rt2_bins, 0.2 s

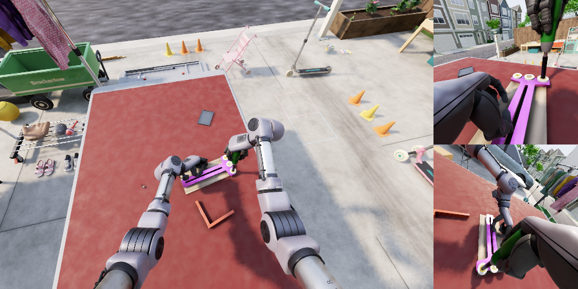R 599 -83 926, -4 2 -100, 14 99 1, 23, tips 15 27 124, 22 65 126, 5 65 126, -12 43 56, -28 40 51. L 603 65 781, -10 -50 -86, -90 40 -13, 5, tips 15 -32 108, 22 -61 110, 5 -44 74, -11 -40 66, -27 -38 60. Base. Head 0 58. Camera 229 0 1627, 53 0 -85, 0 -100 0

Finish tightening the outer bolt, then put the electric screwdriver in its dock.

0 128 128 128 128 128 128 233 128 128 128 128 128 128 128 128 128 128 128 128 128 128 128 128 128 128 128 128 128 235 128 128 128 128 128 128 128 128 128 128 128 128 128 128 128 128 128 128 128 128
